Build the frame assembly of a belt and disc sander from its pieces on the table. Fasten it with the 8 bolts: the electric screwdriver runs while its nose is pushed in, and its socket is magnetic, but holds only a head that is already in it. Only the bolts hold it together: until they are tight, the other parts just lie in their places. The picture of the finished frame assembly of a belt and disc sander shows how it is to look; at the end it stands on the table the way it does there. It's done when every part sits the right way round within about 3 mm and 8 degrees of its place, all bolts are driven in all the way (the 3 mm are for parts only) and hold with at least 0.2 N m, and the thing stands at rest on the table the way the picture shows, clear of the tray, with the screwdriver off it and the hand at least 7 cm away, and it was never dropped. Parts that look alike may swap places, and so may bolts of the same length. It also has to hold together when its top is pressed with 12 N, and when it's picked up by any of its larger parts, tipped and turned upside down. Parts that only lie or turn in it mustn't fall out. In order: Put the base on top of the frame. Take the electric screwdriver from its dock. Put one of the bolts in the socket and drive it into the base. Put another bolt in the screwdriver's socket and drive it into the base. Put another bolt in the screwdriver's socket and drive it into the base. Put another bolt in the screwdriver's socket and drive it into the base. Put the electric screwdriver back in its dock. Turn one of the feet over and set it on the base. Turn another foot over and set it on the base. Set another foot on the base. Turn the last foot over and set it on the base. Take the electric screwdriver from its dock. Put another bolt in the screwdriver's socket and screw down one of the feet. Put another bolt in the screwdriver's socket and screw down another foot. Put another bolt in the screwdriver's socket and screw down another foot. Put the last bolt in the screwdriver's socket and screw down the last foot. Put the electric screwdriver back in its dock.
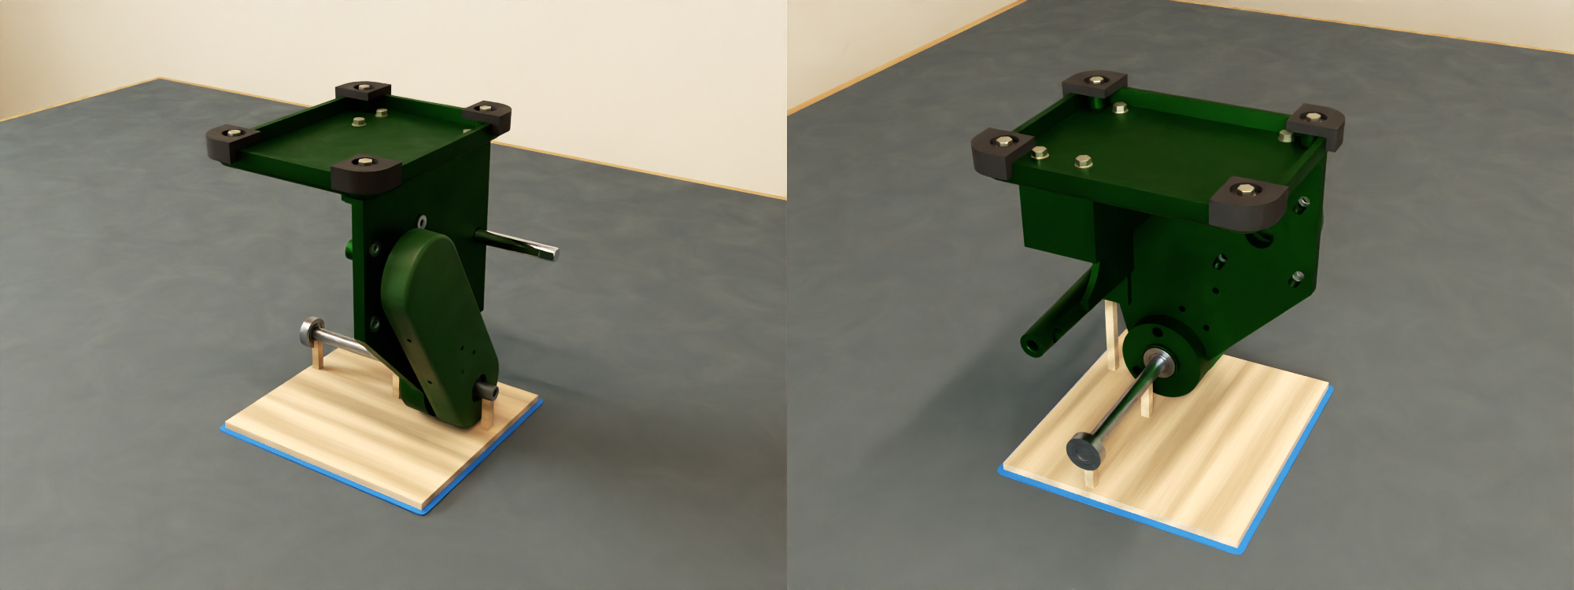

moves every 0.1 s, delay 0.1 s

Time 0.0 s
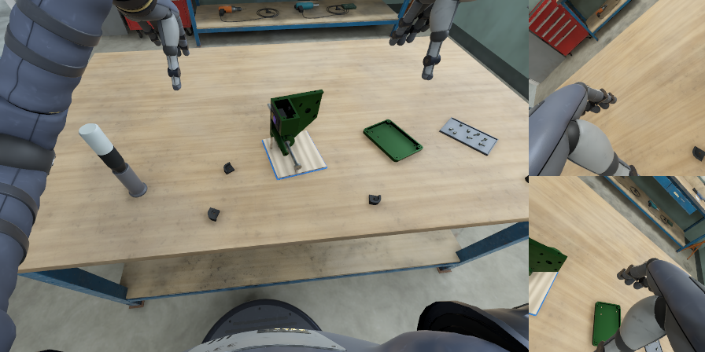C554 R564551355500600500490500599096t515488623i521606624m504606625r487607622l472604602e615498266 L459558359500600500511500401096t515512623i521394624m504394625r487393622l472396602e408563306 E494554

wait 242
E494499
E474495
E445490
E421485
E416484
E434488
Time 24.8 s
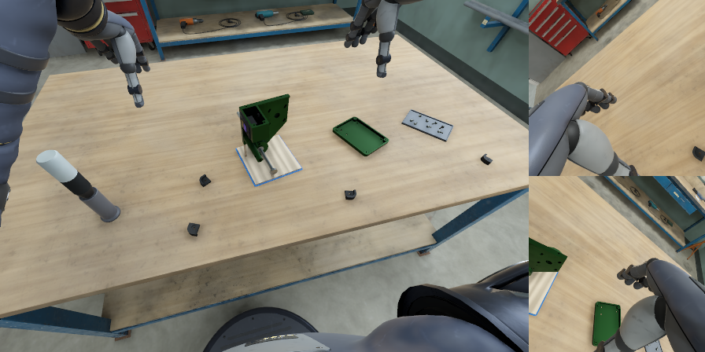C552 R534552366500600500466500594096t515488623i521606624m504606625r487607622l472604602e604499292 L430559345500600500534500406096t515512623i521394624m504394625r487393622l472396602e393564281 E480552

hold
hold
hold
hold
hold
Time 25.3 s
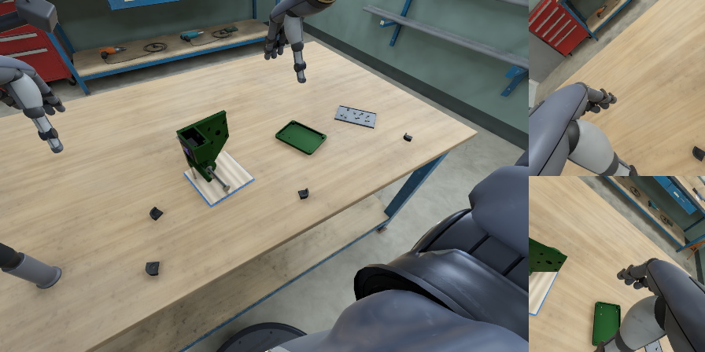C550 R509553370500600500450500587096t515488623i521606624m504606625r487607622l472604602e592499309 L411560330500600500550500413096t515512623i521394624m504394625r487393622l472396602e386564261 E470550

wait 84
R503499501
R508497503501502500500
R515494506502503501500
R521493507502504501500
R527492509502505501500
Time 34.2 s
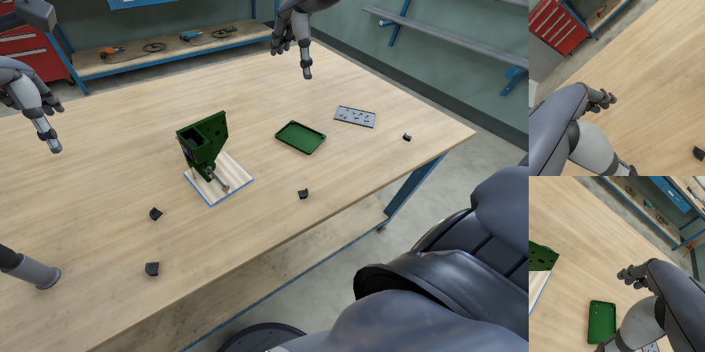C550 R515551372499600502454498589096t515488623i521606624m504606625r487607622l472604602e596502308 L411560330500600500550500413096t515512623i521394624m504394625r487393622l472396602e386564261 E470550

R532491510502506501500e518510489
R536492510502507501500
R539493509502507502500
R541496509501507502500
R542500509500507502500
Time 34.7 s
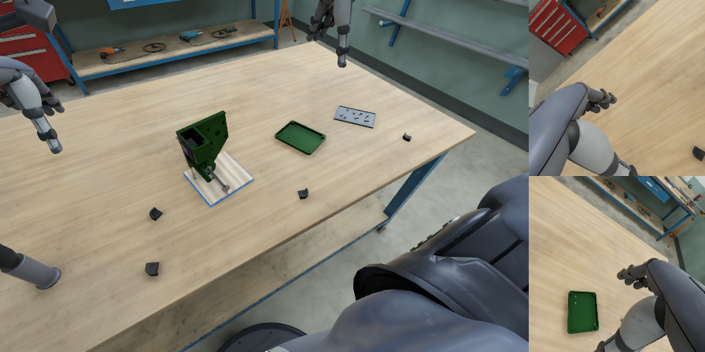C550 R533547377496600506464493593096t515488623i521606624m504606625r487607622l472604602e606509303 L411560330500600500550500413096t515512623i521394624m504394625r487393622l472396602e386565261 E470550

R539504507500506502500e519528492
R535507506499505502500
R530510505498504503500e514533499
R524514505498502503500e511537503
R517516505498501502500e507537507
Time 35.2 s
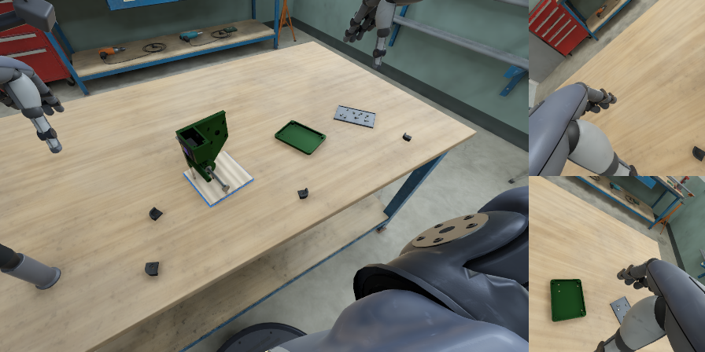C550 R553551381490599504474493596096t515488623i521606624m504606625r487607622l472604602e617530300 L411560330500600500550500413096t515512623i521394624m504394625r487393622l472396602e386564261 E470550

R509517505497499501500e502535512
R500516505497497501500e497532516
R493515505497496500500e493530518
R488512505498495499500
R484508505499494498500e486524522
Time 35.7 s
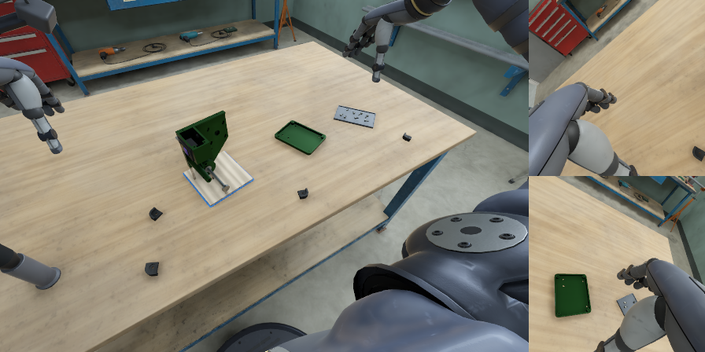C550 R553559384488599499470497595096t515488623i521606624m504606625r487607622l472604602e616545306 L411560330500600500550500413096t515512623i521394624m504394625r487393622l472396602e386564261 E470550

R481505505499494498500e484517523
R478502504500494497500e483512522 Le500501500
R477499503501493496500e483508521
R478495503501493496500
R480494503501494497500e484501517
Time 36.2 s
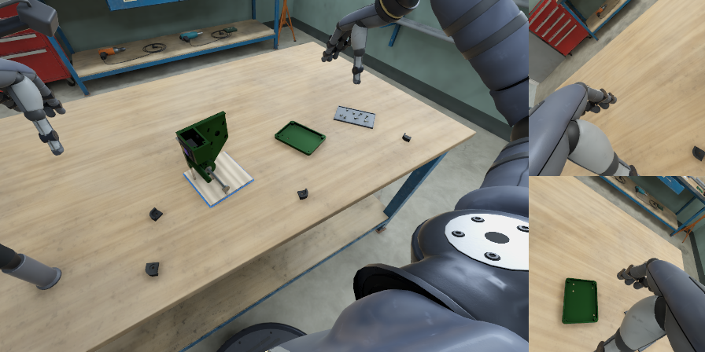C550 R542561386494600498458499591096t515488623i521606624m504606625r487607622l472604602e608555318 L411561330500600500550500413096t515512623i521394624m504394625r487393622l472396602e386565261 E470550

R482495501501495497500
R485494500502496497500e489498511
R488495500502497497500
R492495500501498498500
R496498500
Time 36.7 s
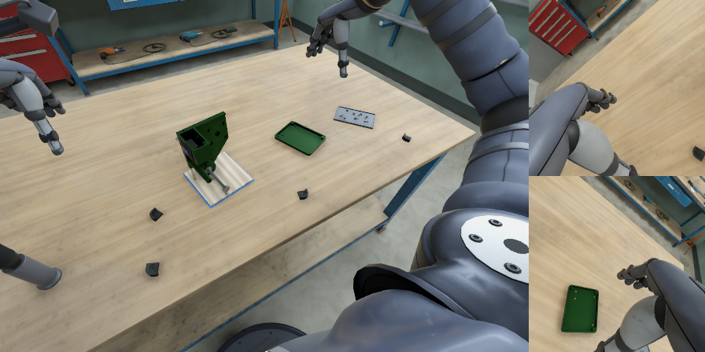C550 R534558387500600500451500587096t515488623i521606624m504606625r487607622l472604602e599555327 L411561330500600500550500413096t515512623i521394624m504394625r487393622l472396602e386565261 E470550

R499500500500499500500
hold
hold
hold
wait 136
R499499500 L499500499 B500500502
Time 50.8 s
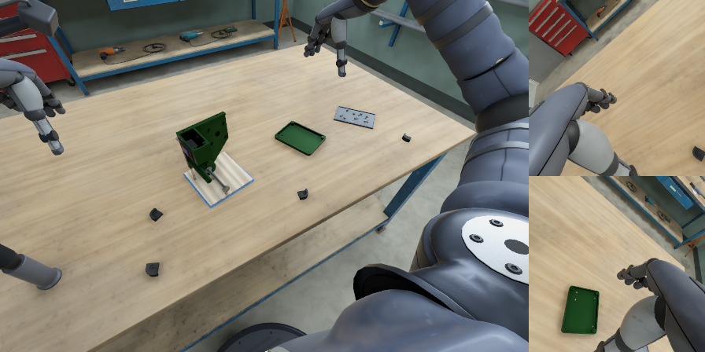C550 R534558387500600500450500587096t515488623i521606624m504606625r487607622l472604602e599555327 L411561330500600500550500413096t515512623i521394624m504394625r487393622l472396602e386565261 E470550

R496499501 L498500497500499500500 B500500507
R491500501500499500500e495498504 L494500495 B500500515
R485500501500497500500 L490500492500498500500e492498491 B500500522
R482500502500497500500e489501509 L488500489500497500500 B500500528
R482500502500497499500 L488500489500497500500e490497489 B500500534
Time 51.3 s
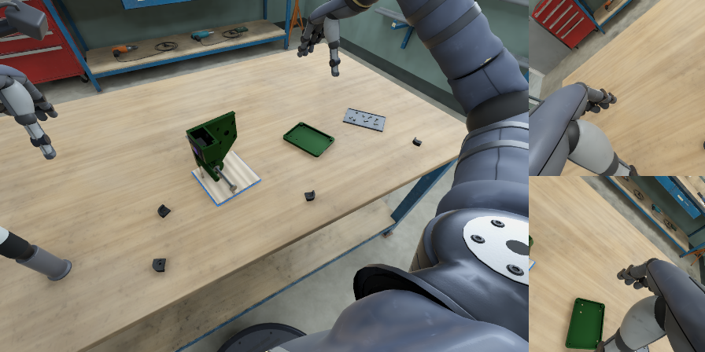C550 R529558388500600499448500585096t515488623i521606624m504606625r487607622l472604602e597555328 L408561327499600500552500415096t515512623i521394624m504394625r487393622l472396602e384565260 E470550

R483498502501497500500 L489499490500497500500 B500500541
R483499501501497500500 L490499490500497500500e492497489 B500500547
R484500501500498500500 L490500490500497500500 B500500552
R485500501500498500500 L491500491500498500500e492497489 B500500556
R486500500500497500500 L492501491500498499500 B500500561
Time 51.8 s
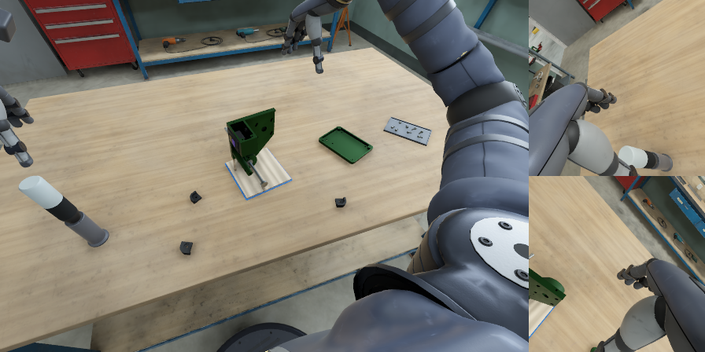C550 R519558389500600500443500582096t515488623i521606624m504606625r487607622l472604602e588555334 L402560322499600500557501418096t515512623i521394624m504394625r487393622l472396602e379562251 E470550

R487500500 L492500491500498500500 B500500566
R488499500500498500500 L493499492500498500500e495497491 B500500570
R489499500500498500500 L493500492500498500500 B500500573
R490500500501498500500 L494500493500498500500 B500500576
R491500500 L495500494500498500500 B500500579
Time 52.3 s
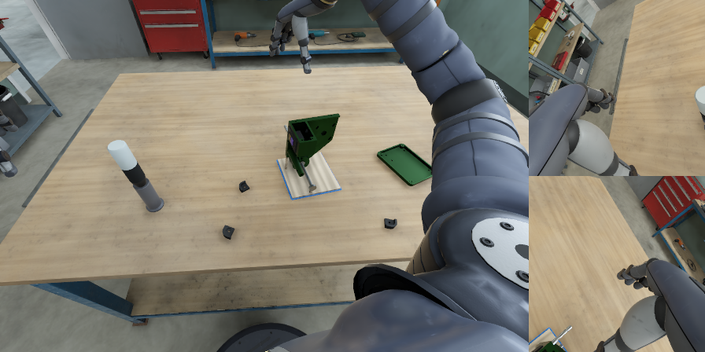C550 R513558389500600500440500580096t515488623i521606624m504606625r487607622l472604602e588556334 L398561318500600500560501420096t515512623i521394624m504394625r487393622l472396602e377563251 E470550

R492499500500499500500 L496499495 B500500581
R493500499 L496500495500499500500e496497494 B500500582
R495500499500499500500 L497500496 B500500583
R498499499 L498499497 B500500583
R499499500 B500500583
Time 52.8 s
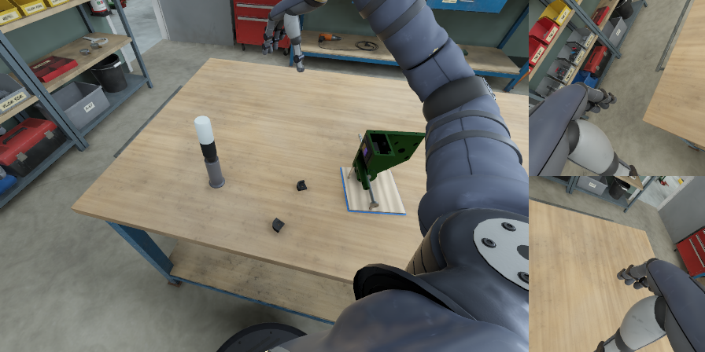C550 R510558389500600500438500579096t515488623i521606624m504606625r487607622l472604602e585556336 L396560316500600500562501421096t515512623i521394624m504394625r487393622l472396602e376561249 E470550

B500500582
R501500499 L501500500 B500500581
R503500499 L502500501 B500500579
R505500499 L503500503 B500500576
R506500499500501500500 L504499504500501500500 B500500573
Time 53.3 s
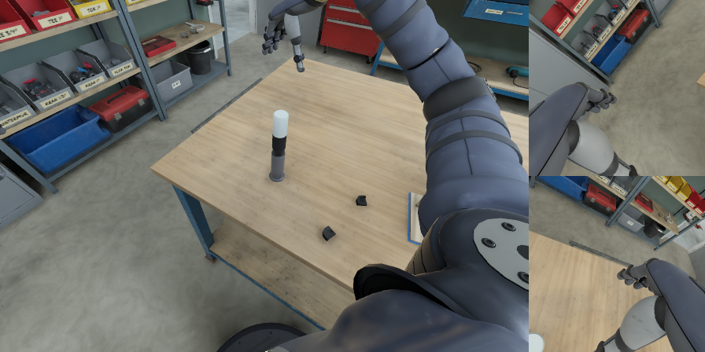C550 R510558389500600500438500579096t515488623i521606624m504606625r487607622l472604602e582556338 L397560316500600500562500421096t515512623i521394624m504394625r487393622l472396602e375561245 E470550

R508500500500502500500 L505499504 B500500569
R509500500 L505500505500502500500 B500500565
R510499499500502500500 L506500506e505503508 B500500561
R511499499 L507499507500502500500 B500500556
R513500499500502500500 L507500507500502500500 B500500551
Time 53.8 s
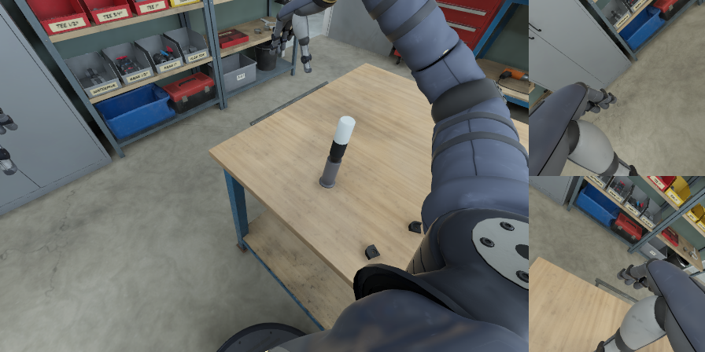C550 R515558389500600500441500581096t515488623i521606624m504606625r487607622l472604602e586556336 L400560319500600500559500419096t515512623i521394624m504394625r487393622l472396602e377562249 E470550

R514500499500502500500 L508500508500502500500 B500500545
R515500499500502500500 L509500508500502500500e507503511 B500500539
R515500499500503500500 L509500509500503501500 B500500533
R516500499500503500500 L510500510500503501500e508503511 B500500527
R517500498500503500500 L510499510500502500500 B500500520
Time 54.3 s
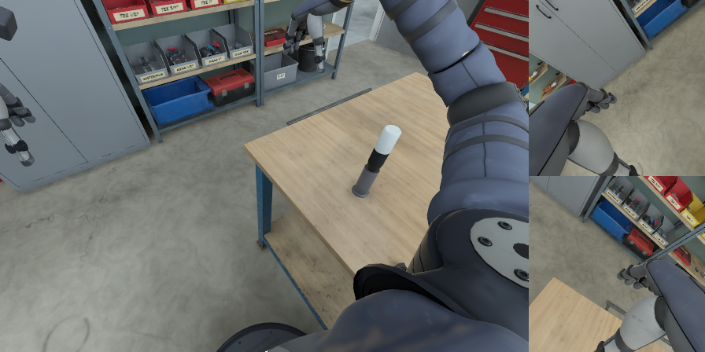C550 R522557389500600500445500583096t515488623i521606624m504606625r487607622l472604602e591555333 L404560324499600500556500417096t515512623i521394624m504394625r487393622l472396602e380562254 E470550

R518500497500503500500 L511500510500503500500e509504512 B500500513
R518500497500503500500 L512500510500503500500 B500500507
R517499498500503500500 L511500510500503500500 B497500502
R514499498 L510499508 B489500500
R510499497500501501500 L507499504501502500500e506503506 B479500499
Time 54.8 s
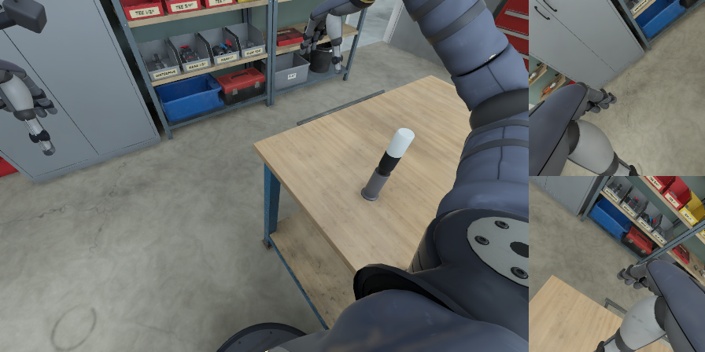C550 R532558387501600499449501586096t515488623i521606624m504606625r487607622l472604602e598554327 L410560329500600500551500414096t515512623i521394624m504394625r487393622l472396602e385563259 E470550

R507498496 L505498499 B468500499
B459500500
B451500500
B444500500
B439500500
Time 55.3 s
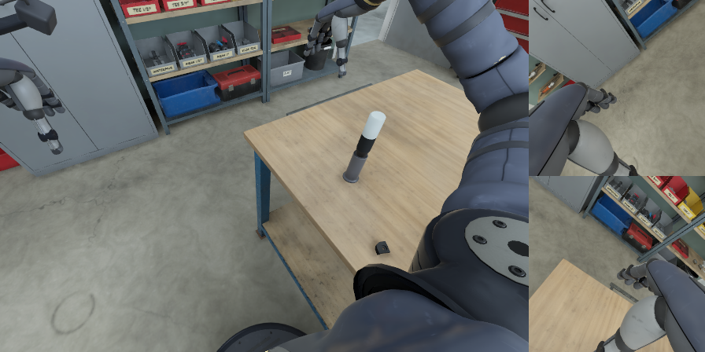C550 R534558387500600500450500586096t515488623i521606624m504606625r487607622l472604602e599554326 L411560330500600500550500413096t515512623i521394624m504394625r487393622l472396602e386564260 E470550

B436500500
B434500500
B434500500
B437500500
B441500500
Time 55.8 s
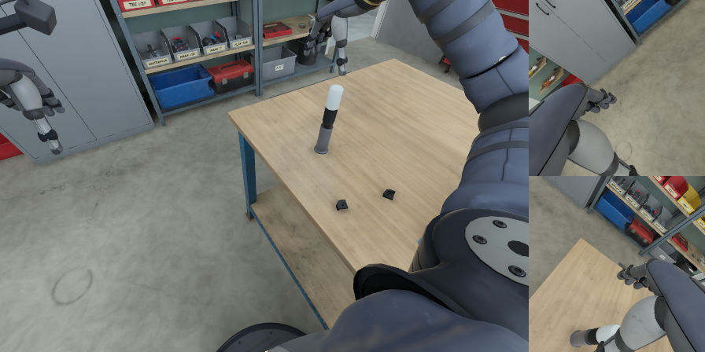C550 R533558387500600500450500586096t515488623i521606624m504606625r487607622l472604602e597554330 L411560330500600501550501413096t515512623i521394624m504394625r487393622l472396602e384564264 E470550

B447500501
B454500501
B463500500
B472500500
B483500500
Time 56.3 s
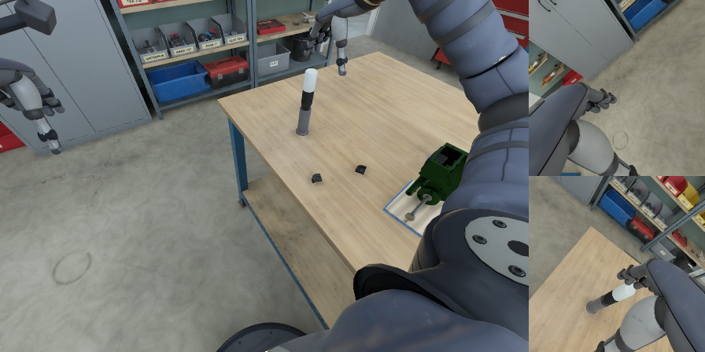C550 R533557387499600500450500586096t515488623i521606624m504606625r487607622l472604602e599554327 L411560330500600501550501413096t515512623i521394624m504394625r487393622l472396602e385565261 E470550

B493500500
R500501502500501499500 L499501503 B499500496
R505501501 L502501505499501500500 B501500489
R512500498500502500500 L508500507499502500500 B501500481
R518499496500503501500 L514499509500503500500 B500500474
